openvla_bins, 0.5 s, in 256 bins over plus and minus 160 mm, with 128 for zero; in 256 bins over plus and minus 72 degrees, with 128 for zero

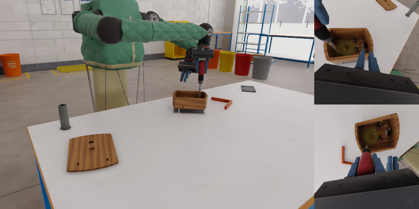R 245 -186 1267, -1 94 35, -100 -4 9, 35. L 155 -148 1354, -34 84 -43, -90 -16 41, 12. Camera 477, 1 -94 -34

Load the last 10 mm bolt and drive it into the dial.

128 131 129 128 128 128 2 128 128 128 128 128 128 27
